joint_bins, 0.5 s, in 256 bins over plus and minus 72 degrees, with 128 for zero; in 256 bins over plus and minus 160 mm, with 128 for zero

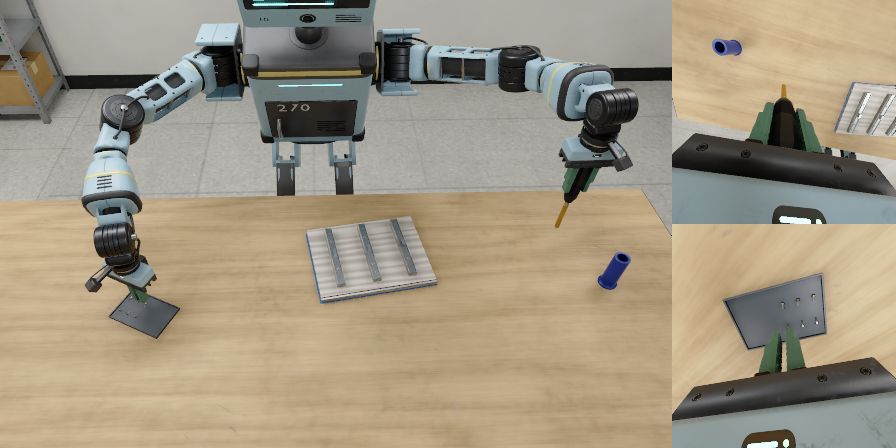R joints 123 41 -124 57 -69 67 37, 623 -431 816, 0 0 -100, -46 -89 0, 8. L joints 144 56 -105 47 96 -104 -9, 547 595 1083, 0 0 -100, 1 -100 0, 30. Torso joints 393. Base. Camera 1385 19 1871, -68 3 -73, 4 100 0

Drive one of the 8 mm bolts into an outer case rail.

126 127 129 124 129 128 131 21 128 128 128 127 128 128 128 1 128 128 128 128
